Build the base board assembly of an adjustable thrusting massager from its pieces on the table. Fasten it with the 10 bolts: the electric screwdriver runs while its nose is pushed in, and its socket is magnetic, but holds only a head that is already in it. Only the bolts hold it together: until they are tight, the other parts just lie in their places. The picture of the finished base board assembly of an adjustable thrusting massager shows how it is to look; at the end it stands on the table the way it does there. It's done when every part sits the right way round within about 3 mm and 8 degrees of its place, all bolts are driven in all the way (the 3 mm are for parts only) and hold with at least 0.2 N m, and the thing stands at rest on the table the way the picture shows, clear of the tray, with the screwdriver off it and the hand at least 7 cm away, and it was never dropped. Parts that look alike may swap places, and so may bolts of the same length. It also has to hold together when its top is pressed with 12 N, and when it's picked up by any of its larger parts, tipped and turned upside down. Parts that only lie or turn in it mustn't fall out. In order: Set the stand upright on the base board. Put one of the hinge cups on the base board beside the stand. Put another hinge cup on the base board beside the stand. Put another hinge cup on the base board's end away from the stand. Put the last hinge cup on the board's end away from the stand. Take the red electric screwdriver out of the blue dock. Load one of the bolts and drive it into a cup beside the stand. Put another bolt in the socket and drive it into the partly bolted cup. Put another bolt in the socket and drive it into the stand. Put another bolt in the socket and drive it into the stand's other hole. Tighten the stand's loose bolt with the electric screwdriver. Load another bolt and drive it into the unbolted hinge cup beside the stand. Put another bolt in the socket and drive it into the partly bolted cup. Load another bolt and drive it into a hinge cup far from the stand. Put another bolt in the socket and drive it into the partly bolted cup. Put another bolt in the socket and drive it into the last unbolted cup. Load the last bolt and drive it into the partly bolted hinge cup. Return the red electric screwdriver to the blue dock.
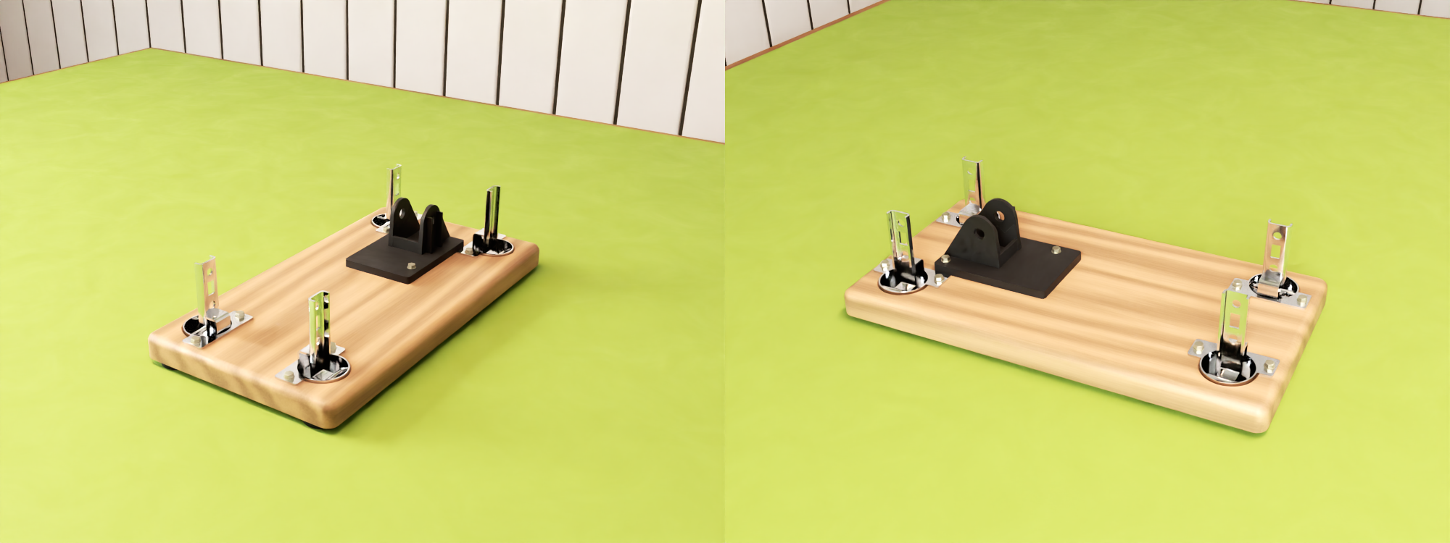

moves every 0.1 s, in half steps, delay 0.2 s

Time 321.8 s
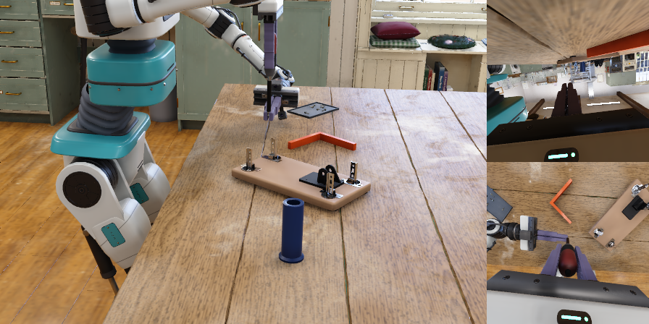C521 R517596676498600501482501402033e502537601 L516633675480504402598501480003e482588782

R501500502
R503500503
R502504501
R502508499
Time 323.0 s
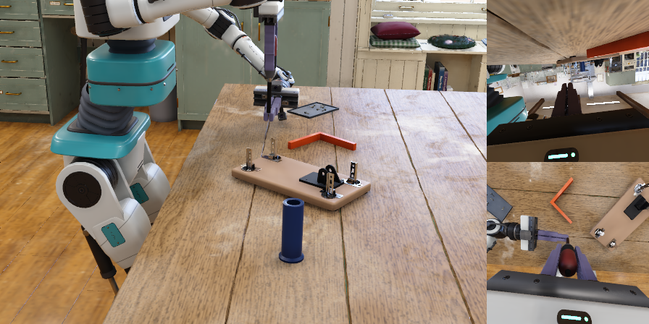C521 R517597676498600502482501402033e502538601 L516633674480505402598501480003e482588782

R501496498
R499496498
R500496500
R502496499
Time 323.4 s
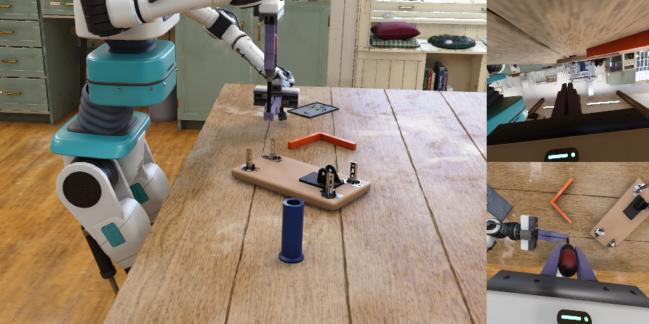C521 R517596676497600501482501402033e502537601 L516633674480504402598501480003e482588782

hold
hold
hold
hold
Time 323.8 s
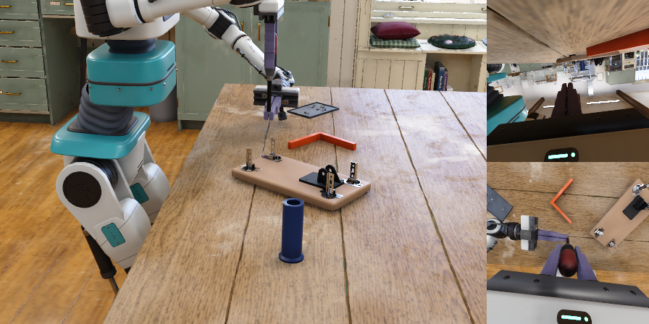C521 R517596676498600502482501402033e502537601 L516632674480504402598500480003e482588782

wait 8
R499496498
hold
hold
R500496500
hold
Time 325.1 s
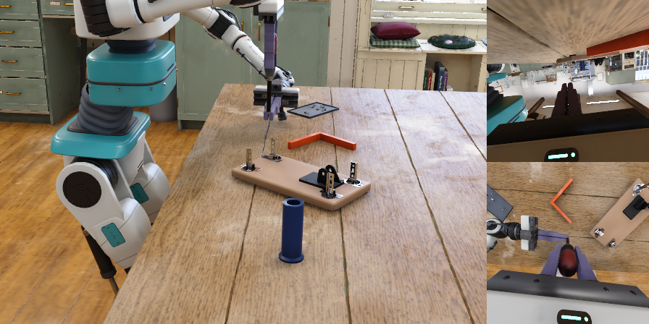C521 R517596676498600502482501402033e502537601 L516632674480504402598500480003e482588782

hold
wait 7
R500500500
R500502500 L500502500500500500514
L500500500500500500513
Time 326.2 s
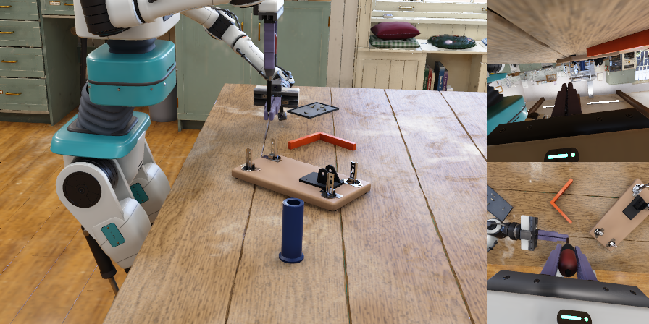C521 R517596676498600502482501402033e502537601 L516632674480504402598501480003e482588782

hold
hold
hold
hold
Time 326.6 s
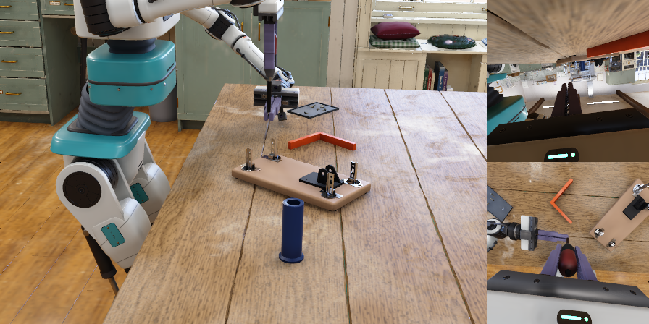C521 R517596676498600501482501402033e502537601 L516633674480504402598501480013e482588782

L500500500
hold
hold
hold
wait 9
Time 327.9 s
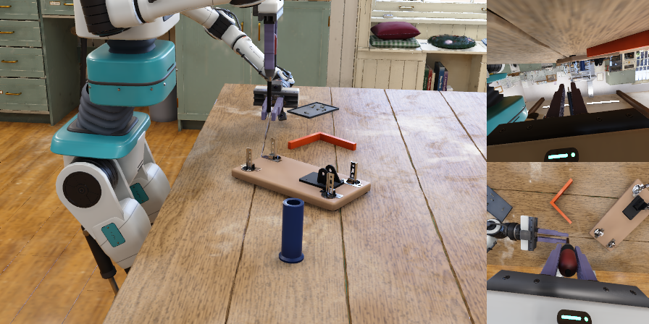C521 R517596676498600501482501402033e502537601 L516633674480504402598501480016e482588782

hold
hold
hold
hold
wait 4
